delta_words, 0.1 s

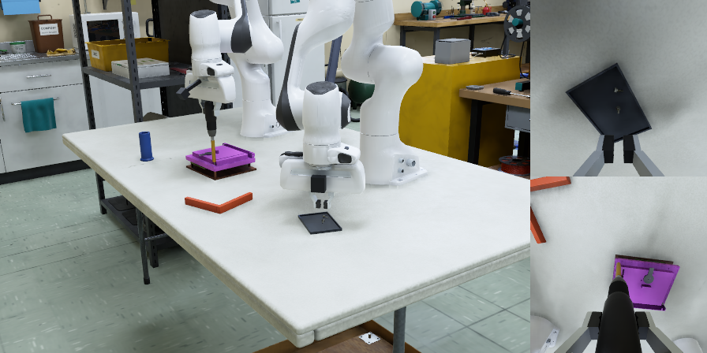R -175 342 1717, 1 100 0, -68 0 73, 34. L 117 498 1319, 0 100 0, 96 0 -29, 10. Camera 555, -1 31 95, 100 4 0

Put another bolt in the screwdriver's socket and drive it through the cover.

R down 2 tipaway 0 close 10 L right 0 open 1
